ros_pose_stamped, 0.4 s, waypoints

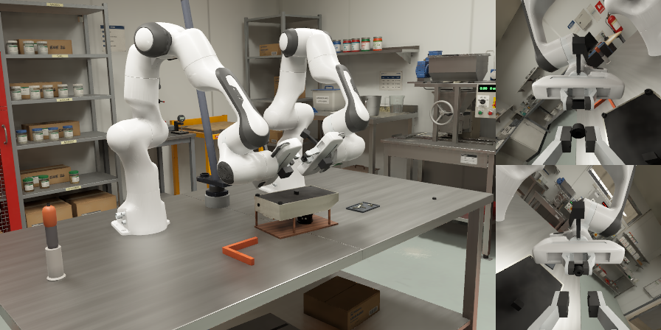R 445 -19 1004, 0 100 0, 70 0 71, 21. L 445 46 1005, 0 -100 0, -70 0 -71, 15. Camera 1541 -1150 1297, -75 64 -19, 65 76 -3
right_pose: {position: {x: 0.4452, y: -0.0188, z: 1.0044}, orientation: {x: -0.271, y: -0.654, z: -0.653, w: 0.268}}
right_gripper: {position: 0.0208}
left_pose: {position: {x: 0.4453, y: 0.0460, z: 1.0047}, orientation: {x: 0.269, y: -0.654, z: 0.654, w: 0.269}}
left_gripper: {position: 0.0147}

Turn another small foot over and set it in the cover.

right_pose: {position: {x: 0.4454, y: -0.0189, z: 1.0044}, orientation: {x: -0.270, y: -0.654, z: -0.654, w: 0.268}}
left_pose: {position: {x: 0.4457, y: 0.0415, z: 1.0045}, orientation: {x: 0.272, y: -0.654, z: 0.654, w: 0.268}}
left_gripper: {position: 0.0002}
